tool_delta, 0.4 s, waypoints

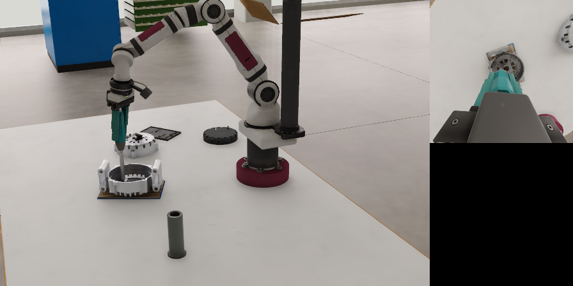R -300 609 1650, -14 99 6, 46 1 89, 31. Camera 1561, -1 36 93, 100 2 0

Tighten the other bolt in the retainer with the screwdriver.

R475515493500500498469
